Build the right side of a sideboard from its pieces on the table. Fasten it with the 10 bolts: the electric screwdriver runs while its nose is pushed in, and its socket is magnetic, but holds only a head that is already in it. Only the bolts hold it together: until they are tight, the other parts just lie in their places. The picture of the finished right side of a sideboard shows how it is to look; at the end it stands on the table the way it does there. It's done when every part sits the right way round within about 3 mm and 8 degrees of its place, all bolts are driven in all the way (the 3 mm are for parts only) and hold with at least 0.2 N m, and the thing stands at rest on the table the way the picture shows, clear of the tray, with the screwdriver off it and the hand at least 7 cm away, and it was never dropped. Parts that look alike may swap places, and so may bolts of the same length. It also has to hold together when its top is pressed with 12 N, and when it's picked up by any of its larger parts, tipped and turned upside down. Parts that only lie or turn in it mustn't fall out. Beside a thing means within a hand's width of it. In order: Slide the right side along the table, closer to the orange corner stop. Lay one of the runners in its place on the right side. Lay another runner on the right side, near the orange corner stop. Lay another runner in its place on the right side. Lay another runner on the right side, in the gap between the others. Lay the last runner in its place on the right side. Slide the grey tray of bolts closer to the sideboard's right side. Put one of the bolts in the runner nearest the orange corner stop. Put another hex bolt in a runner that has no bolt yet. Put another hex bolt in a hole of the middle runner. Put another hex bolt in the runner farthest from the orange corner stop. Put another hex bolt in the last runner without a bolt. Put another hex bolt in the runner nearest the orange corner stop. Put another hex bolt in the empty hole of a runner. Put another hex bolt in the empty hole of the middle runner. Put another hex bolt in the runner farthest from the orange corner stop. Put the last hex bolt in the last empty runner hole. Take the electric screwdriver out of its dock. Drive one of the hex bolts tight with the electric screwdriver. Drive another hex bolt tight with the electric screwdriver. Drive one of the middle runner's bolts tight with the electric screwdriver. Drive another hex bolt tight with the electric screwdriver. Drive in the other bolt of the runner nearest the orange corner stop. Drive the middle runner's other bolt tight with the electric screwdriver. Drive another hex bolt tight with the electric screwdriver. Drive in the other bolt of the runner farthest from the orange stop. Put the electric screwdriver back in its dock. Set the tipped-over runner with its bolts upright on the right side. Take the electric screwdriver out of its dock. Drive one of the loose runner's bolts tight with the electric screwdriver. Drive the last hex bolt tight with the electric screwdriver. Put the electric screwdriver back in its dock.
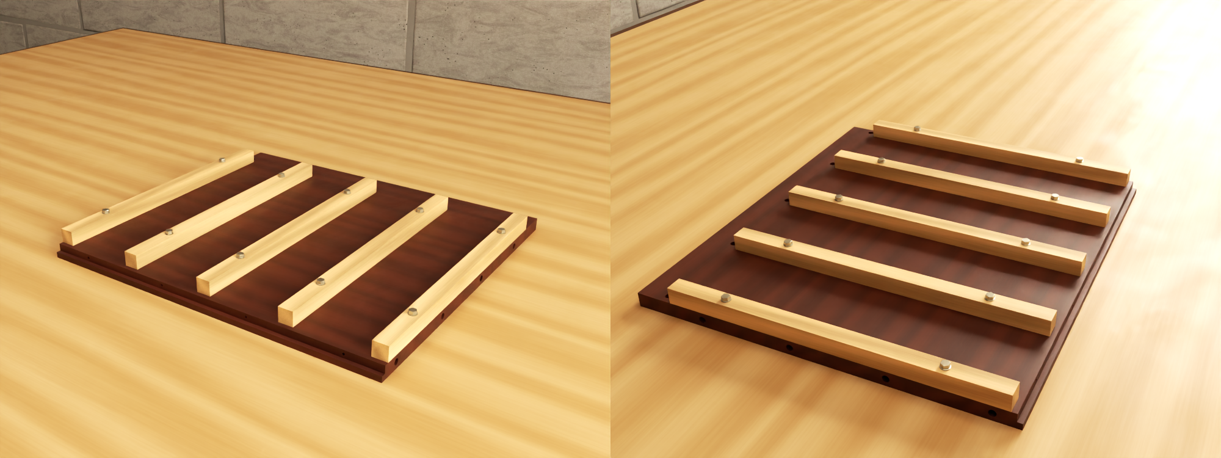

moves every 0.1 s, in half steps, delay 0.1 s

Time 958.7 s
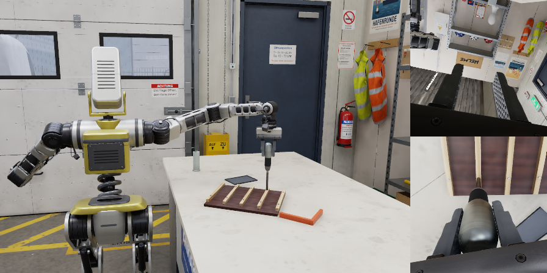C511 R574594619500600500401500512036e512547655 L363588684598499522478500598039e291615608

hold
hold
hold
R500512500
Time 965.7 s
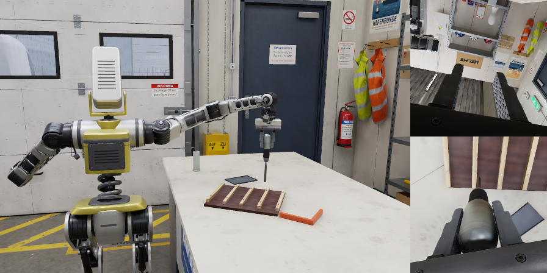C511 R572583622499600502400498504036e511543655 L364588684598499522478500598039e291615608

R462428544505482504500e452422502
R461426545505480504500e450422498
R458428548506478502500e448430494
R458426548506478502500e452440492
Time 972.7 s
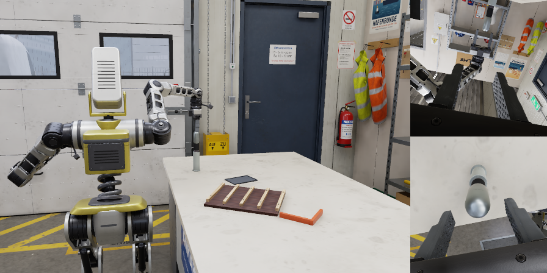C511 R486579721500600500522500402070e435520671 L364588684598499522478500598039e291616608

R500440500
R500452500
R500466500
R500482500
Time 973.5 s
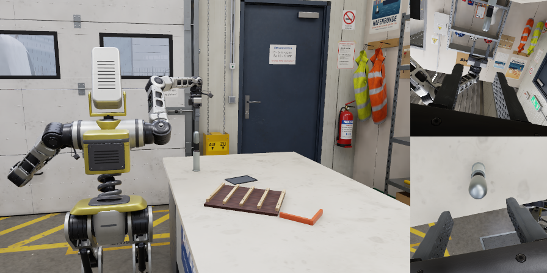C511 R487566721500600500522500402070e438516668 L364588684598499522478500598039e291616608

hold
hold
hold
hold
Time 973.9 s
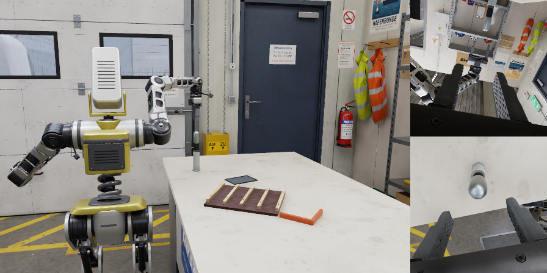C511 R487566721500600500522500402070e438516668 L364588684598499522478500598039e291616608

hold
hold
hold
hold
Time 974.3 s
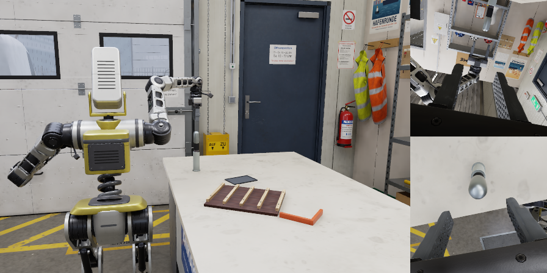C511 R487566721500600500522500402070e438516668 L364588684598499522478500598039e291616608

done
